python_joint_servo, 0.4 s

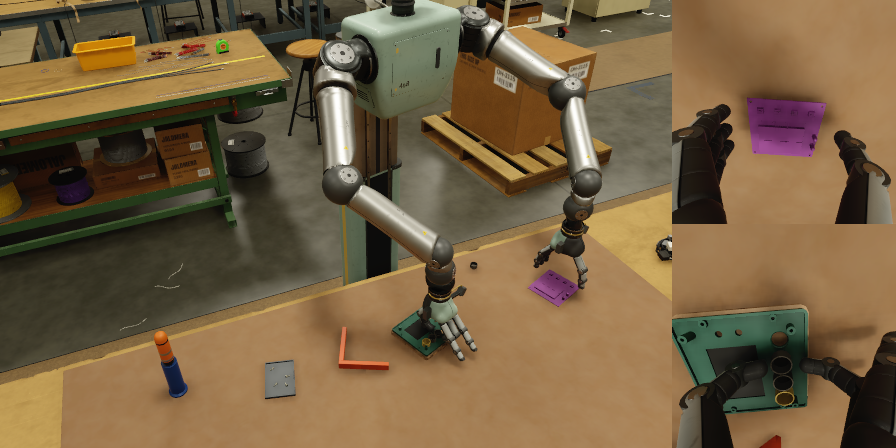R joints 56 33 -92 68 -56 -19 113, 528 -235 18, 4 1 -100, 99 13 4, 32, tips 0 -26 129, 23 103 129, 0 24 130, -23 99 133. L joints 69 22 -108 58 -59 -3 -48, 576 201 58, -1 0 -100, 100 7 -1, 119, tips 0 69 145, 23 -68 147, 0 -68 147, -23 -68 147. Torso joints 894. Base. Camera 1294 -1003 1190, -69 42 -59, 55 84 -5
right.servo_j([0.974, 0.568, -1.613, 1.184, -0.981, -0.337, 1.965])
right.gripper.move(0.032)
right.move_thumb(0.000, -0.026, 0.129)
right.move_index(0.023, 0.103, 0.129)
right.move_middle(0.000, 0.024, 0.130)
right.move_ring(-0.023, 0.099, 0.133)
left.servo_j([1.203, 0.378, -1.878, 1.010, -1.023, -0.056, -0.831])
left.gripper.move(0.119)
left.move_thumb(0.000, 0.069, 0.145)
left.move_index(0.023, -0.068, 0.147)
left.move_middle(0.000, -0.068, 0.147)
left.move_ring(-0.023, -0.068, 0.147)
torso.move(0.894)
base.move(0.000, 0.000, 0.000)

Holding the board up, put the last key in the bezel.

right.servo_j([0.993, 0.593, -1.596, 1.237, -1.021, -0.349, 1.992])
right.gripper.move(0.029)
right.move_thumb(0.000, -0.024, 0.128)
right.move_index(0.023, 0.102, 0.130)
right.move_middle(0.000, 0.023, 0.130)
right.move_ring(-0.023, 0.103, 0.129)
left.gripper.move(0.120)
